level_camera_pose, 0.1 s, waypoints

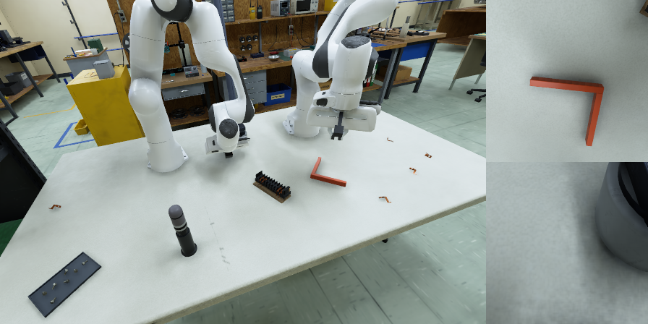R -120 581 910, -15 74 65, 97 0 23, 15. L 283 389 654, 0 100 0, -93 0 37, 12. Camera 1360, -4 59 81, 100 7 0
R470645477485574565597500523015 L571597413500600500407500537012

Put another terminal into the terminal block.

R470645478485574565597500522000 L571597413500600500407500538012
